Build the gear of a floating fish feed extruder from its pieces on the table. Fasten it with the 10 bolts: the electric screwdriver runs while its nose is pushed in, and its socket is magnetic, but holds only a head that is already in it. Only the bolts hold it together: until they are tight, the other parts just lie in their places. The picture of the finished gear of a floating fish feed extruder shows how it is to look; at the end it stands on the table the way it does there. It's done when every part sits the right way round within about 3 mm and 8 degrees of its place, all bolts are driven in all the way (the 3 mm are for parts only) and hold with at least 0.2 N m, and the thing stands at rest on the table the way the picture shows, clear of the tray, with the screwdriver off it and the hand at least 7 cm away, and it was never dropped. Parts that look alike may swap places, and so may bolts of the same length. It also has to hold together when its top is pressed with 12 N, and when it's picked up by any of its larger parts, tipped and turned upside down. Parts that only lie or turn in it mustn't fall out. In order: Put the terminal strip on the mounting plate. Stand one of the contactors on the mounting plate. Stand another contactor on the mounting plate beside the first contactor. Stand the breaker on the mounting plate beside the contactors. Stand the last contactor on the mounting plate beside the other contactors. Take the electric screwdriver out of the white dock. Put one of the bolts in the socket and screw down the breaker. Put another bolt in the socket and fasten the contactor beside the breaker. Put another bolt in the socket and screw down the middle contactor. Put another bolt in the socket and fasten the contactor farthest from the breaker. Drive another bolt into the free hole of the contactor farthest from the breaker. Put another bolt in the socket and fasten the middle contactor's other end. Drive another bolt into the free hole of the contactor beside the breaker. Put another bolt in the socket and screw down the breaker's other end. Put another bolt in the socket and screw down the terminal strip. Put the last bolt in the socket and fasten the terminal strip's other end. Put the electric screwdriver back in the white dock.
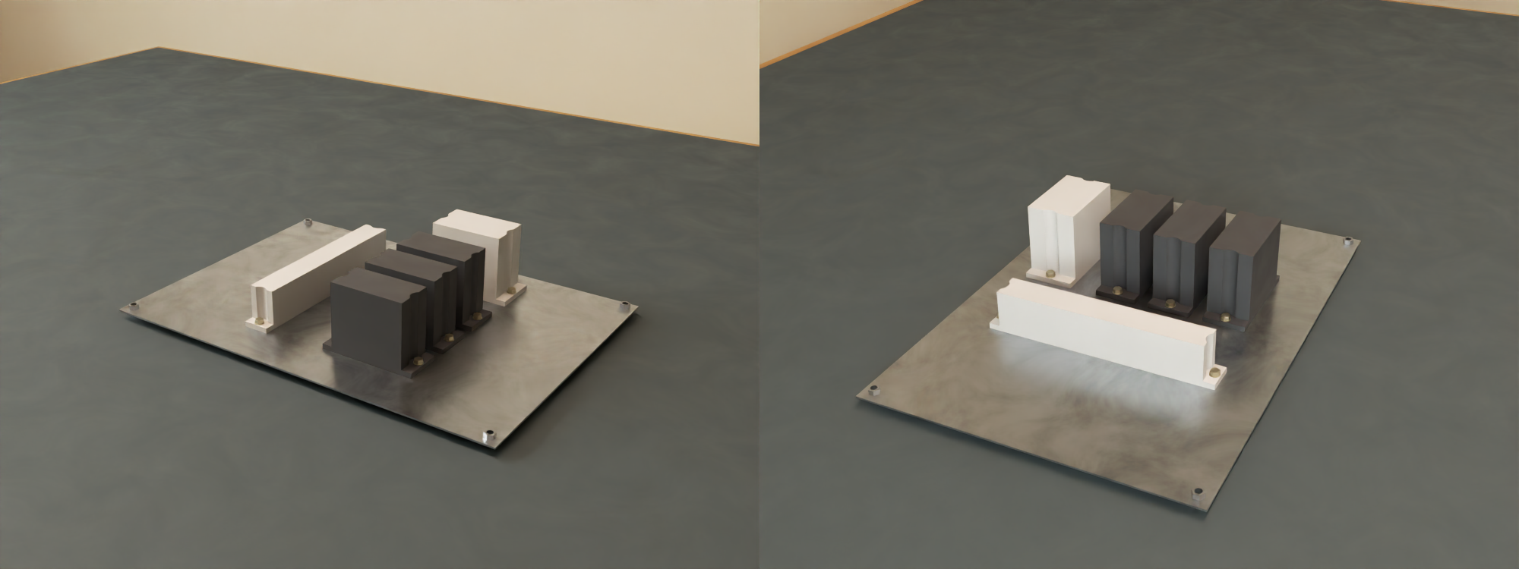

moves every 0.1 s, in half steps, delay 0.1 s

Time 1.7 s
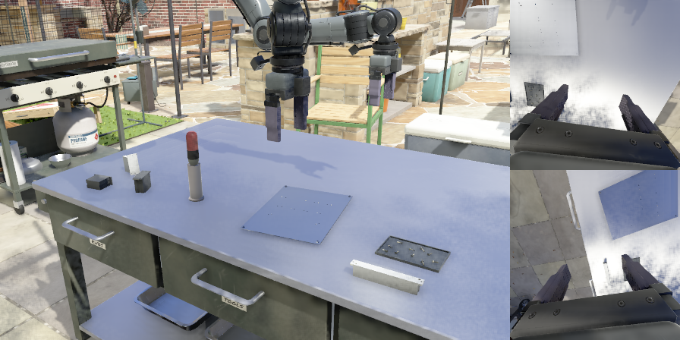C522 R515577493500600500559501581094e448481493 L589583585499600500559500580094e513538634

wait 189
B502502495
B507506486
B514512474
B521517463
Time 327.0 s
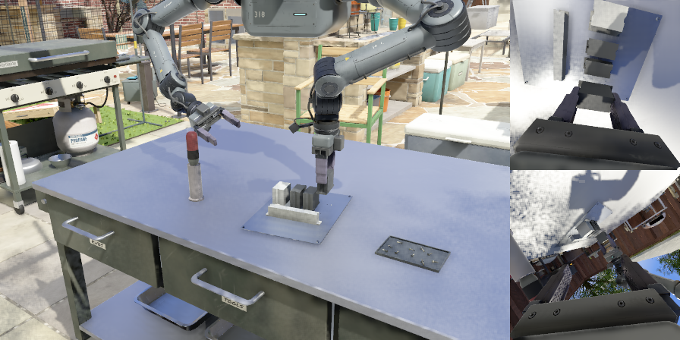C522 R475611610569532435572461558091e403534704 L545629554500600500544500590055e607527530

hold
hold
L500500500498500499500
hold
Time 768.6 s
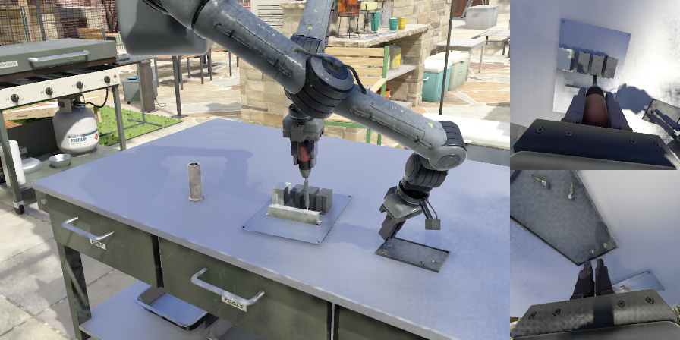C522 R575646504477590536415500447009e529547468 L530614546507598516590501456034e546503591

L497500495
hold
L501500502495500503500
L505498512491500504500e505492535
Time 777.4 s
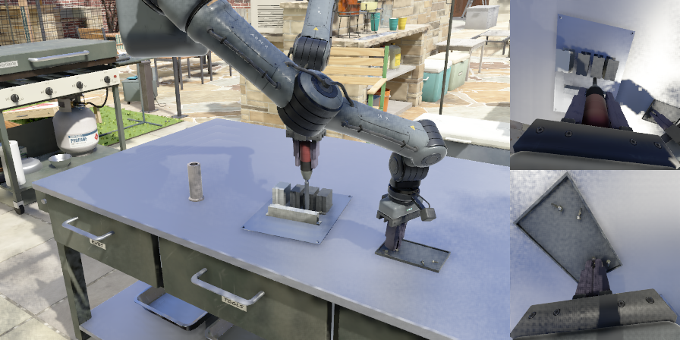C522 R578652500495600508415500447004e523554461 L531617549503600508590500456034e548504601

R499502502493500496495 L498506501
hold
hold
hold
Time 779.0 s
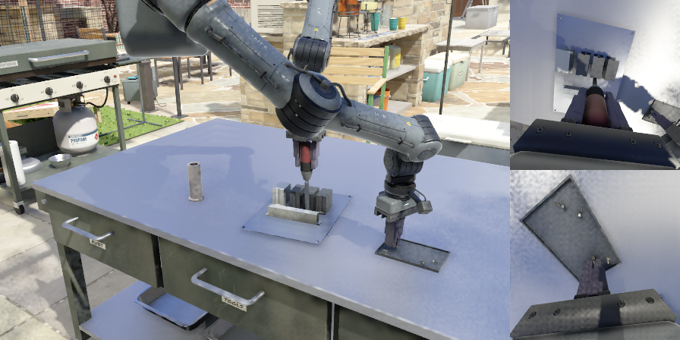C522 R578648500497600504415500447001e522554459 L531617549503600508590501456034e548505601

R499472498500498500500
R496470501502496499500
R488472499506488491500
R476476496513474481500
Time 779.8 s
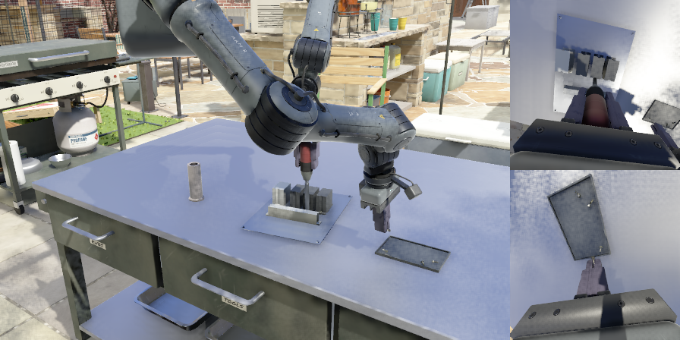C522 R569639500520596521443529423001e504554433 L531617549503600508590501457034e548505601

R459492498511458457500
R463492499509460457500
R465492499508462455500
R466492497505464452500
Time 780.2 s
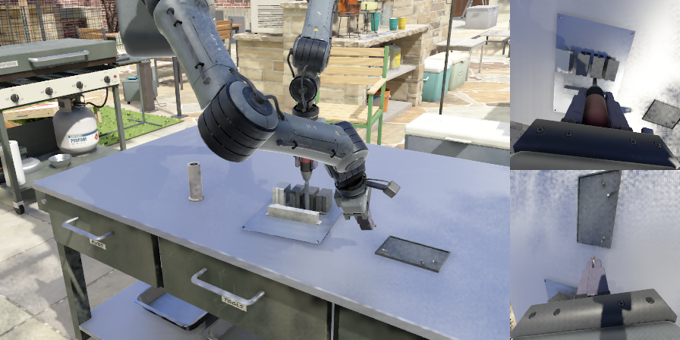C522 R561637500540584537481547414001e488549419 L531617549503600507590500456034e548505601

R464492497501466451500
R464490497499466448500
R464488497497468448500
R462488496495472447500
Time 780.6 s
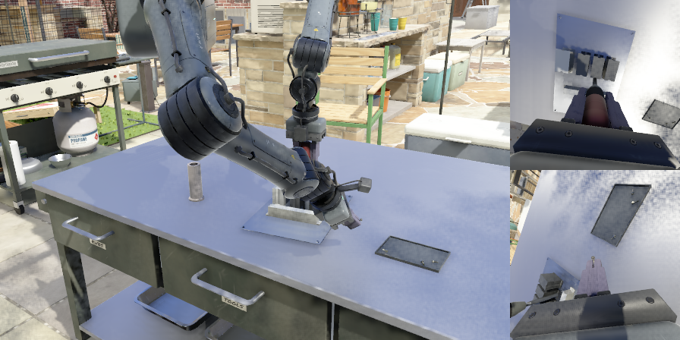C522 R552634499557565550522546414001e477546413 L531617549503600507590500456034e548505601

R462490494494476445500
R462492494492478444500
R460490494490480444500
R458488493491484442500
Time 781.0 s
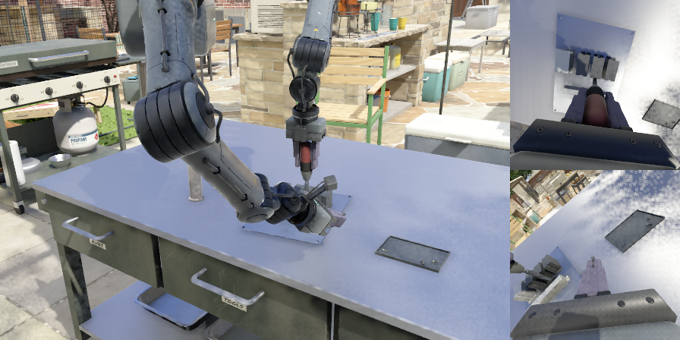C522 R544631498570542558553524419001e469548413 L531617549503600507590500456034e548505601

R458488495489488441500
R457490497487490441500
R470490503487494447500
R490492514489496454500
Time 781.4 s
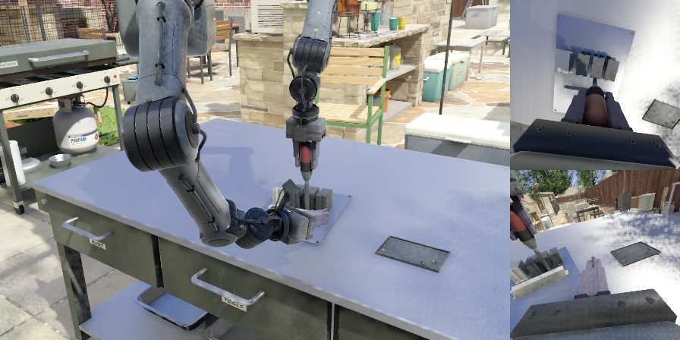C522 R535629497578515561562492422001e463555417 L531617549503600507590500456034e548505601

R510494523492498467500
R521498522
R519502513499500498500
R509502506
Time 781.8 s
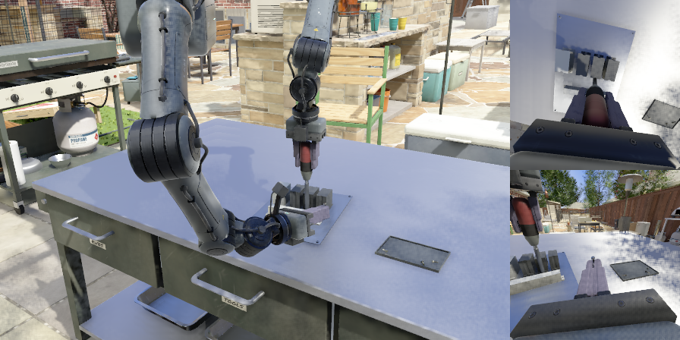C522 R539628502579505561561480423001e464560423 L531617549503600507590500456034e548505601

R499500502500500500500
hold
hold
hold
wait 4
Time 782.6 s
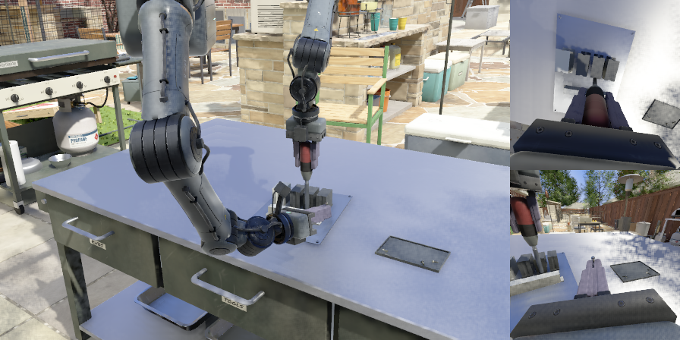C522 R539628502579505561561479423001e464561423 L531617549503600507590500456034e548505601

hold
hold
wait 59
L498498499
L499486498
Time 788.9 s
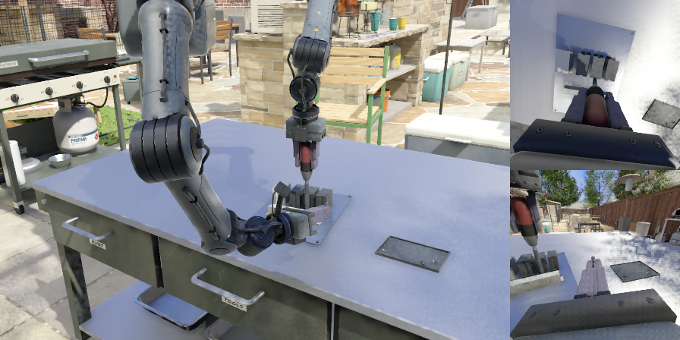C522 R539628502579505561561479423001e464561423 L531617549503600507590500456034e548504601

L499472498e500476500
Re507498504 L499458498
R502502501 L499448496
L495434495500502500500
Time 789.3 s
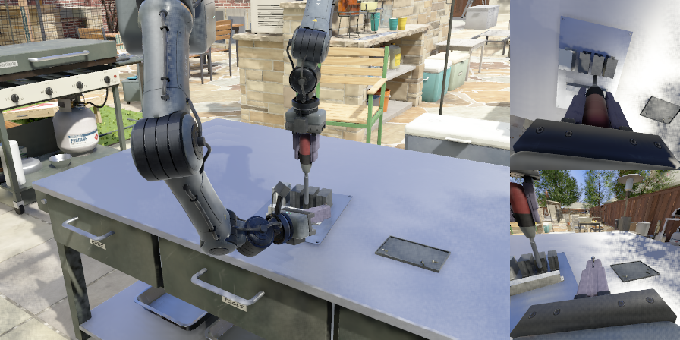C522 R539628502579505561561479423001e465560423 L531609548503600507590501456034e548499602

L497428479496514501500
L503434457489532501500e496450501
L507440442484548500500
L509448436480556499500
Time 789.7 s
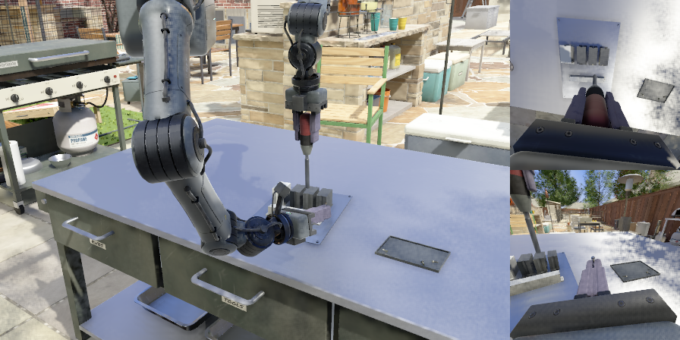C522 R539628502579505561561480423001e465561423 L531594540503600499578497437034e547488603

L513452435480558497500
L515452434479558494500e496470501
L515460434479556492500
L517474436482550491500
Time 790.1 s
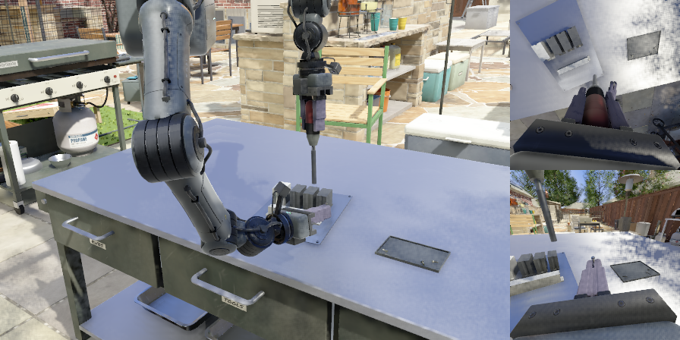C522 R539628502579505561561479423001e465560423 L534584526503598482542483411034e546482603

L511496451487536493500
L503514472493516496500
L501518490496504499500
L501508498
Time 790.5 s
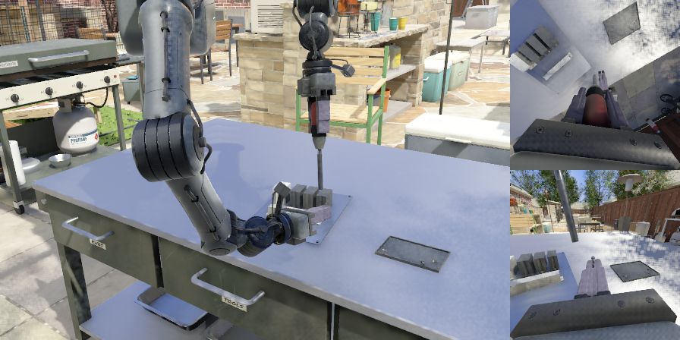C522 R539628502579505561561480423001e465560423 L535586519502597475526476407034e546485601

hold
hold
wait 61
L501498498
L503502488
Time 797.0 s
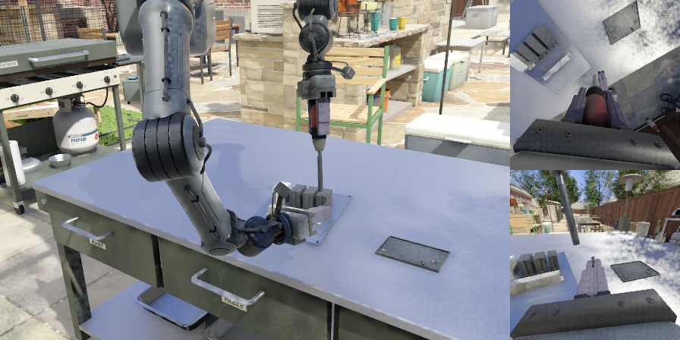C522 R539628502579505561561480423001e465560423 L535586519502597475527475407034e546485601

L506506479
L509508475
L509510475
L507510483
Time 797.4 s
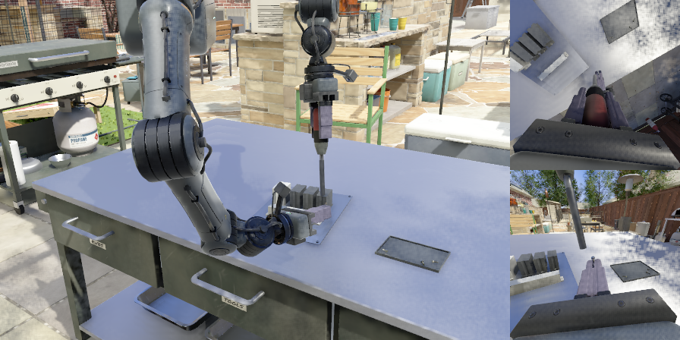C522 R539628502579505561561479423001e465560423 L537588514502597475527475407034e546487596

L503510490
R500498500 L499510496
L499508498e499500489
L499504496
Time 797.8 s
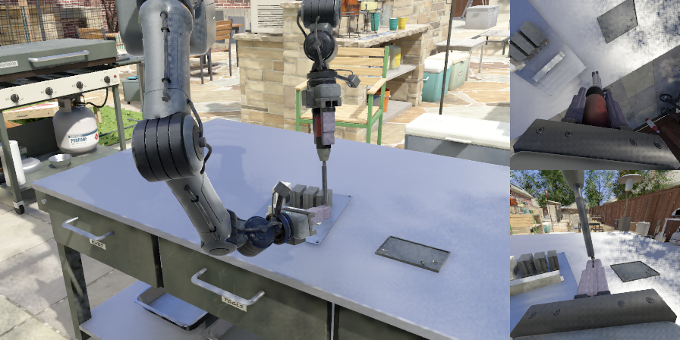C522 R539628502579506561561480423001e465560423 L537590512502597475527475407034e546488594

R502498501500500500500
R499498502496502507500
R496498499490504514500
R497498497485506519500
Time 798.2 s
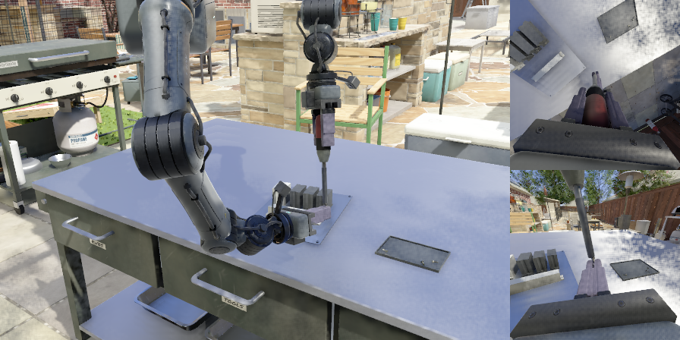C522 R538628502579511560561480423001e465557421 L537590512502597476527476407034e546488593

R497498497479506523500
R495498497479506525500 L502500501
R495498497484504523500 L502500501499494502500
R497498497491502512500 L502502501499456510500
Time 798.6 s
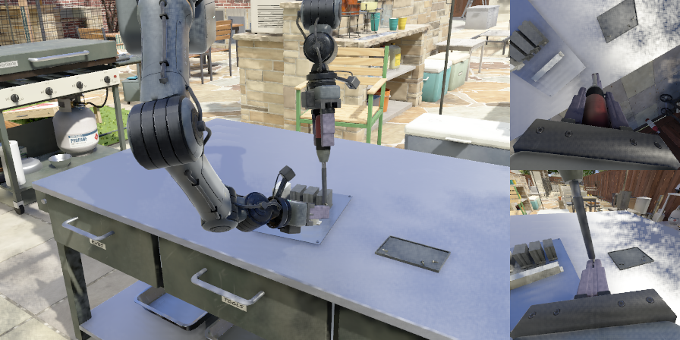C522 R537628501578534552561479423001e466550415 L537591512502597475527475407034e546488594

L501500498499416520500
L500500500499398527500e504538509
L500500500499396529500
R500502500 L502500501499396529500e501536511
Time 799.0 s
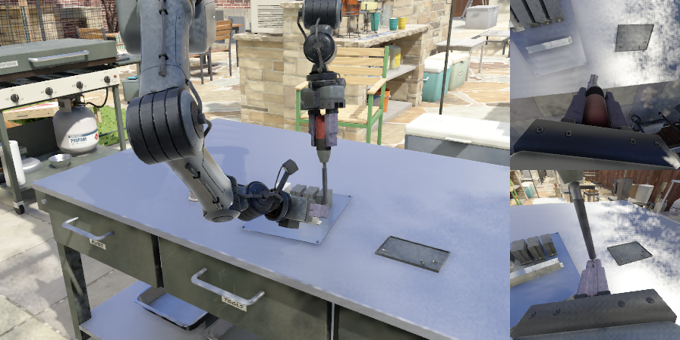C522 R537628501577538551561479424000e466549415 L537591511502597475580483442034e547497596

Re501506496 L500500500499396529500
L500500500499396529500e500536508
L500500500500404525500
L502498501501456513500
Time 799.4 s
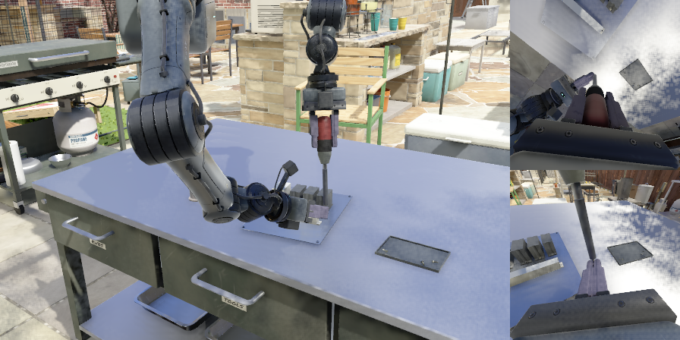C522 R537628501577538551561479424000e467550414 L537591511500597476598505518034e547505598

L501502498499508498500
R500500500 L500498500500500500500
hold
hold
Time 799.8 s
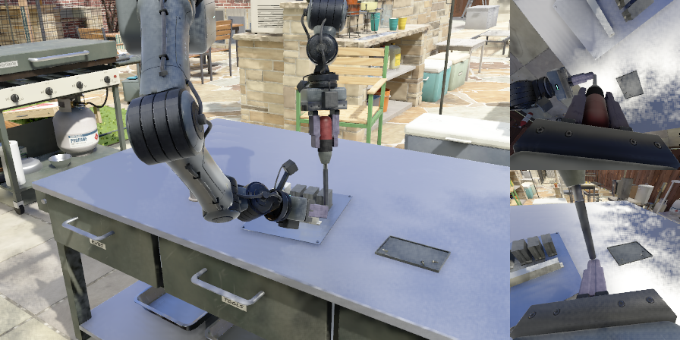C522 R537628501577538551561479424000e467549414 L538591511501597476595506529034e547505598

hold
hold
hold
hold
R500500500500500500514
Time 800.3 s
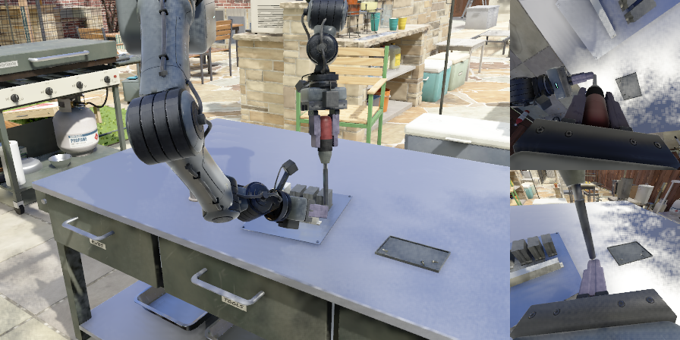C522 R537628501577538551561479424000e467549414 L538591511501597476595507529034e547505598

R500500500500500500510
hold
hold
hold
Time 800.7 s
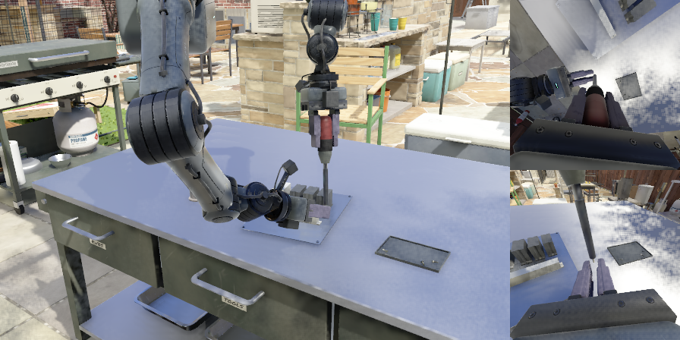C522 R537628501577538551561479424014e466549414 L538591511501597476595507529034e547505598

hold
hold
R497498497
R489494493
R484492490
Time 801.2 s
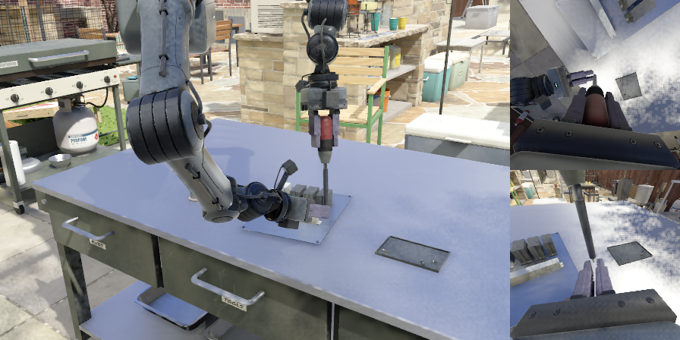C522 R536627500577538551561479424010e466549414 L538591511501597476595507529034e547505598

R485494488
R489496493
R497498497
hold
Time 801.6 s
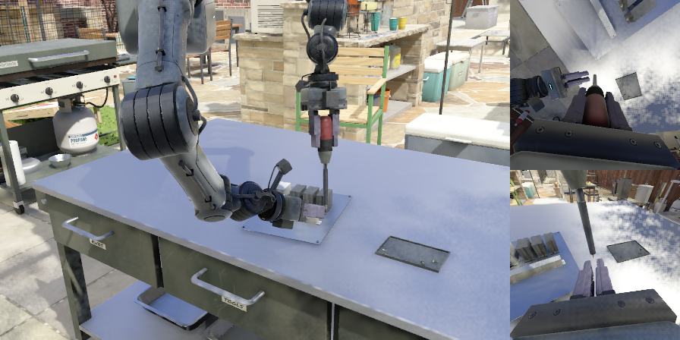C522 R533626498577538551561479424010e465547412 L538591511501597476595507529034e547505598

hold
hold
hold
hold
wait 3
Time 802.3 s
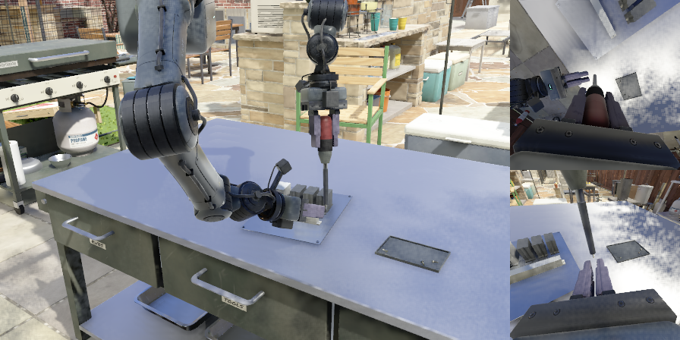C522 R534626498577538551561479424010e465547412 L538591511501597476595507529034e547505598

hold
hold
hold
hold
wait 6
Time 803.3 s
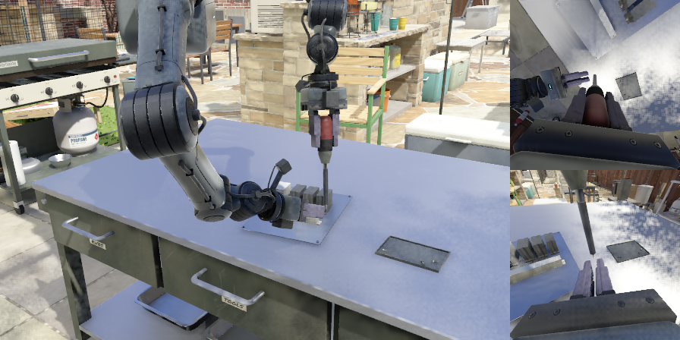C522 R534626498577538551561479424010e465547412 L538591511501597476595507529034e547505598

hold
hold
hold
hold
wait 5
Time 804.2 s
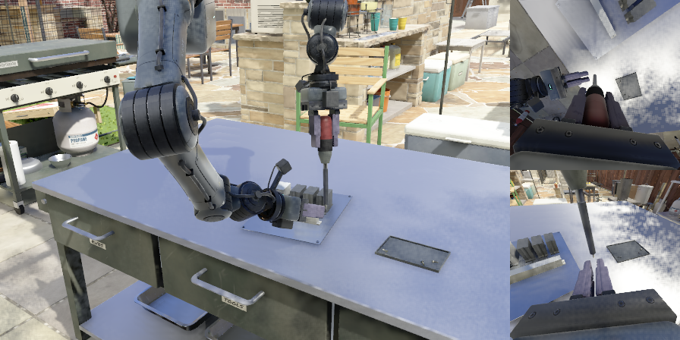C522 R534626498577538551561479424010e465547412 L538591511501597476595507529034e547505598

hold
hold
hold
hold
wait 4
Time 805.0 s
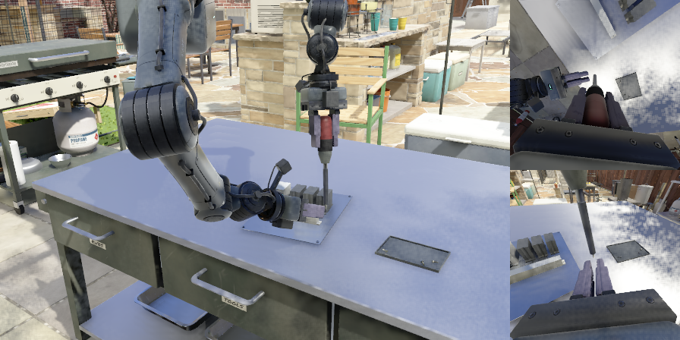C522 R534626498577538551561479424010e465547412 L538591511501597476595507529034e547505598

hold
hold
hold
hold
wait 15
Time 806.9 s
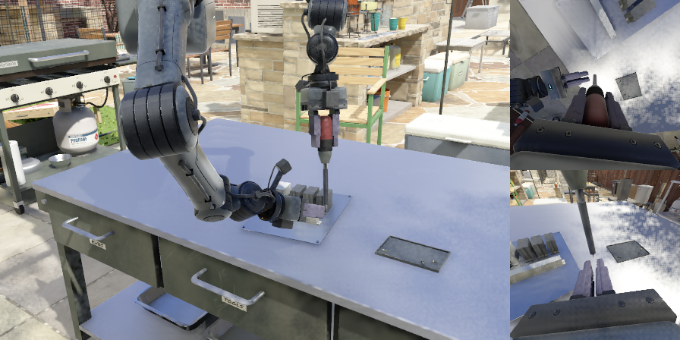C522 R534626498577538551561479424010e465547412 L538591511501597476595507529034e547505598

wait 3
L499496502
L499484504500504500500
R498498499 L499472510501510498500
R490492491 L493474527503520495500
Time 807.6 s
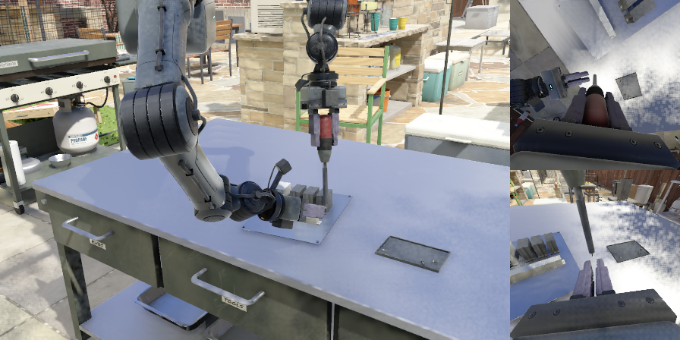C522 R533626498577538551561479424010e465547412 L537589512500597476596506527034e547503599

R484490483503502503500 L480484544510528492500
R492494483514512516500 L467504562519536491500
R510498486526522528500 L459520576523542490500e501474496
R526502488533526533500 L459528584525546492500e499456487
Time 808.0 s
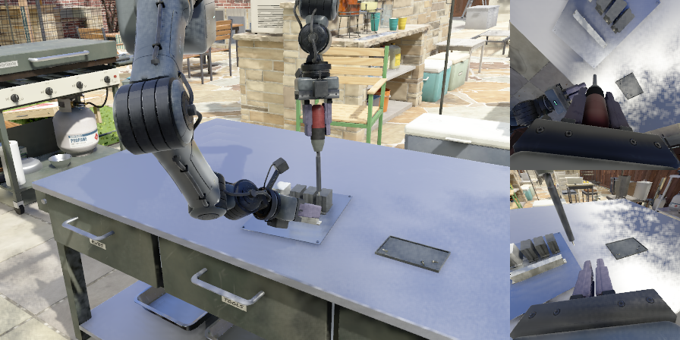C522 R532625495577541549557490419010e464543410 L532588523502599486600498503034e548498601

R535506493536530536500e509500496 L465530586528548495500
R539512494536532536500 L464530582528546497500e497482479
R536510495536532536500e512512493 L459530576525542498500e496480470
R537506491536534534500 L471536554521530499500
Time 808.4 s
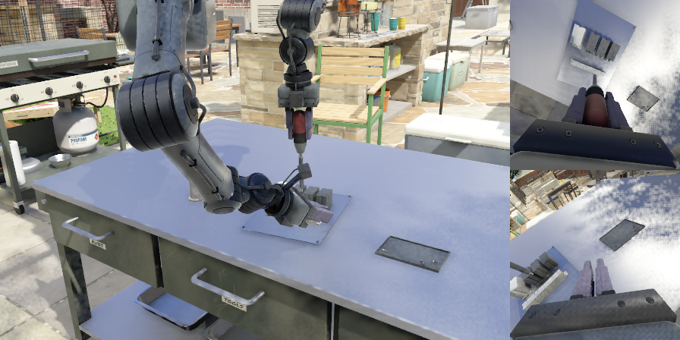C522 R539626494576549544534527410010e466543411 L523595542505600505594497467034e547492596

R537506491534536534500 L483550533515516500500
R536506491535536532500 L494552513509508498500e497530470
R535508493535538532500 L498552506505502497500
R535510495533540531500 L501542502502500499500
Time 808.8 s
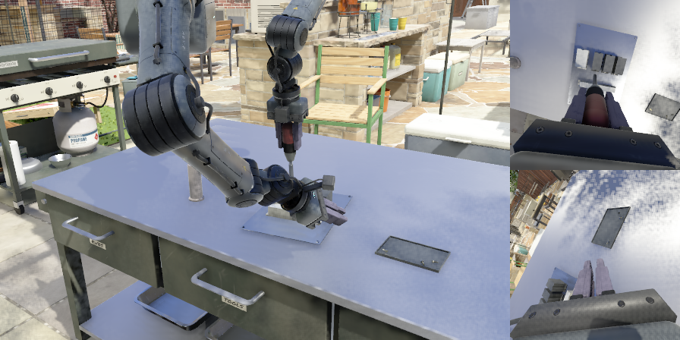C522 R547628492573557538499556417010e468544412 L520606548507599515590500456034e546498590

R535510495534540530500 L503530503
R536508495534540528500 L501514502
R539508492534542528500
R537510493532544527500
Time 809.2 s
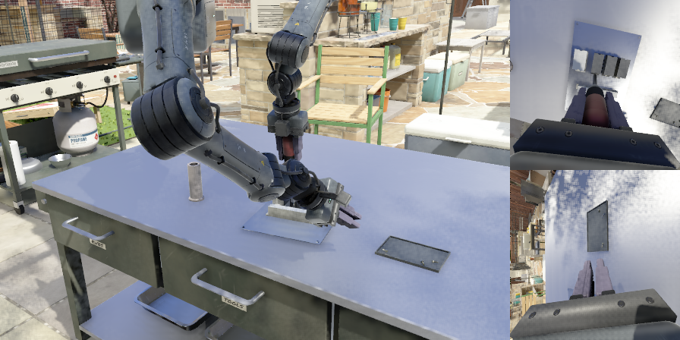C522 R556630490570564531462571440010e471547414 L520612549507598516590500456034e546502590

R537510493530544527500 L500498500
R536508495531546525500
R536508495531546523500
R535508493531546523500
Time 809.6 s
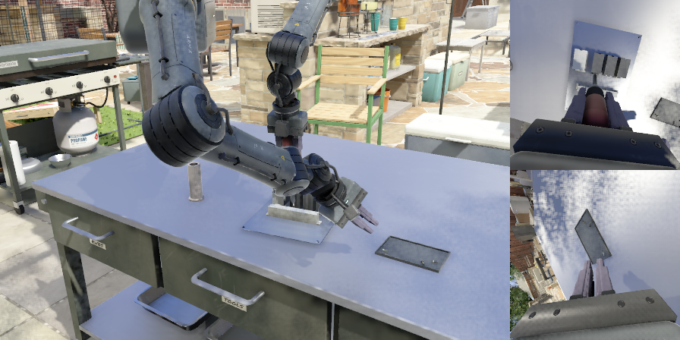C522 R564632489567571523433571477010e474552418 L520612549507599516590500456034e546502590

R535508493529548522500
R537508493528550520500e519526524
R536508495528550518500
R536506495528550518500
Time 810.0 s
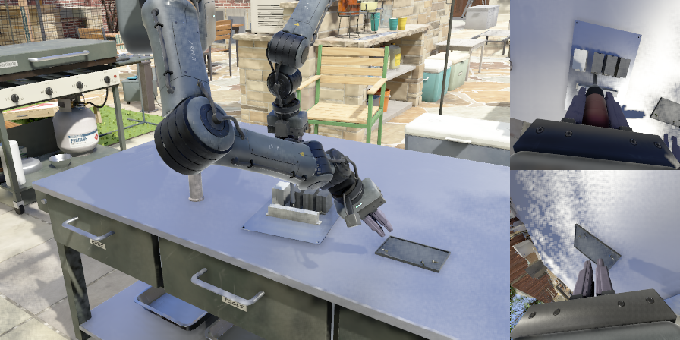C522 R572634487562577516422560520010e477558423 L520612549507599516590500456034e546502590

R536506497526550517500
R536508495525552515500
R537508493525554515500
R535508493525554515500
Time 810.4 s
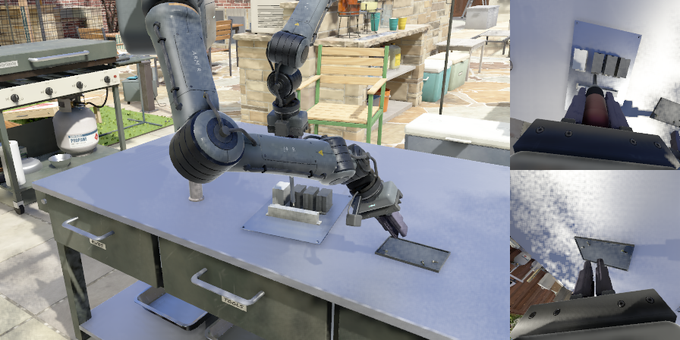C522 R580636486557582508432542560010e480565433 L520612549507599516590500456034e546502590

R537508493524554512500
R535508493522554510500
R535508493520554509500
R536508491519556507500
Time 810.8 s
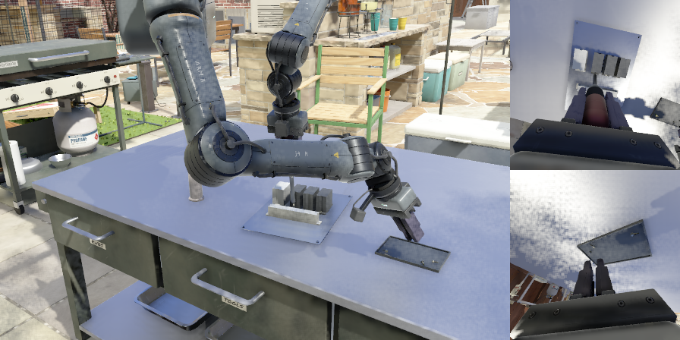C522 R588638484551586500461523589010e484572446 L520612549507599516590500456034e546502590

R537508491519556507500
R535506493519556507500
R535506493517556505500
R533514494514552504500
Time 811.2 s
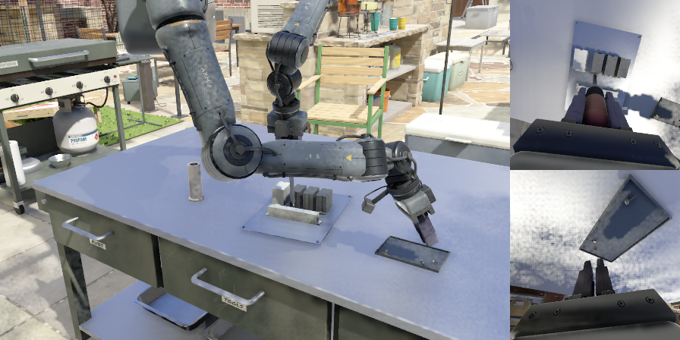C522 R596639483544589493503507600010e490575459 L520612549507599516590500456034e546502590

R531522494512544501500
R518528496506526500500
R504528499502510501500
R500518500
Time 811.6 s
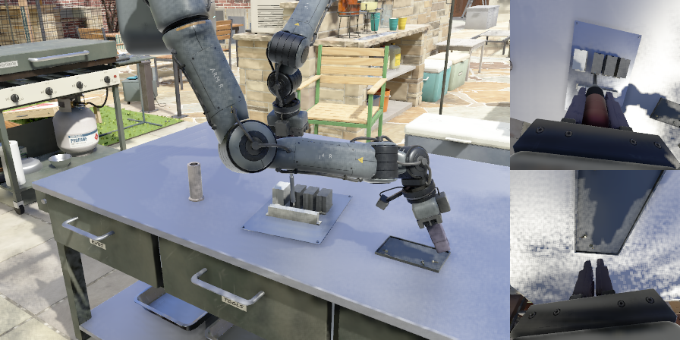C522 R601645482540591488529500596010e495574465 L520612549507599516590500456034e546502590

hold
hold
hold
hold
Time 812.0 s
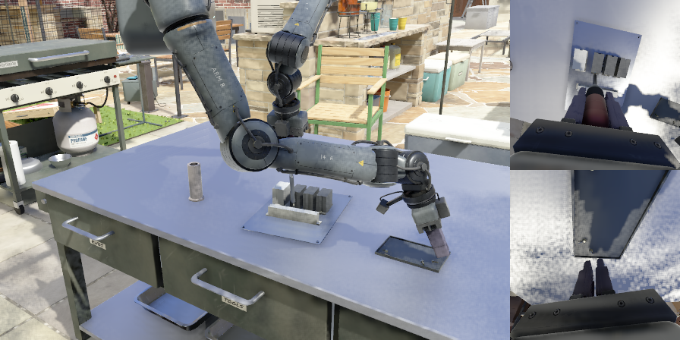C522 R601646482540591488530500595010e495574465 L520612549507599516590500456034e546502590

hold
hold
hold
hold
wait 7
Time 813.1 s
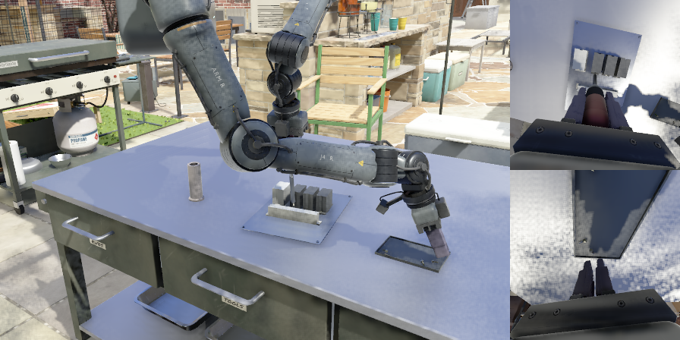C522 R601646482540591488530500596010e495574465 L520612549507599516590500456034e546502590

hold
hold
hold
hold
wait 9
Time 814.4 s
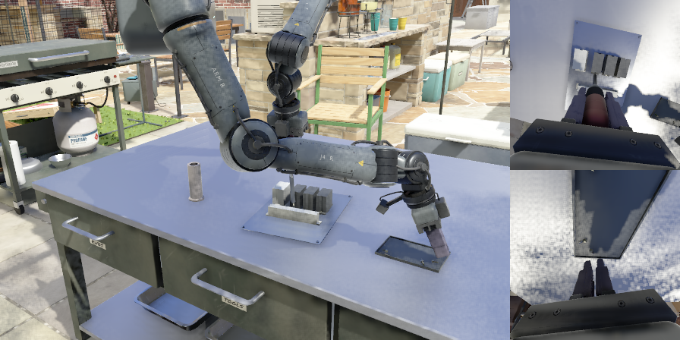C522 R601646482540591488530500596010e495574465 L520612549507599516590500456034e546502590

hold
hold
hold
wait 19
L501502502
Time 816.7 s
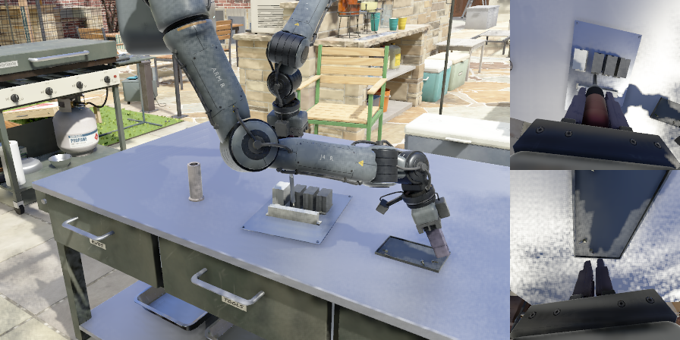C522 R601646482540591488530500596010e495574465 L520612549507599516590500456034e546502590

L503504505
L504504507
L505504505
L503504503
